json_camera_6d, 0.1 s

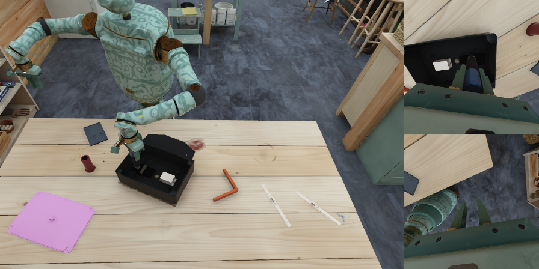R -882 -258 1330, -5 65 76, -99 -14 6, 24. L -296 92 1089, -5 65 75, -73 -54 42, 27. Base. Camera 1083, 4 -65 -76
{"right": {"position": [-0.882, -0.258, 1.330], "rotation": [-0.147, 0.744, -0.651, -0.988, -0.141, 0.062], "gripper": 0.024}, "left": {"position": [-0.296, 0.092, 1.089], "rotation": [-0.680, 0.530, -0.507, -0.731, -0.540, 0.416], "gripper": 0.027}, "base": [0.000, 0.000, 0.000]}

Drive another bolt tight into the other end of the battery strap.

{"right": {"position": [-0.882, -0.257, 1.330], "rotation": [-0.147, 0.745, -0.651, -0.988, -0.141, 0.062], "gripper": 0.024}, "left": {"position": [-0.295, 0.094, 1.092], "rotation": [-0.685, 0.526, -0.505, -0.727, -0.542, 0.422], "gripper": 0.000}, "base": [0.000, 0.000, 0.000]}
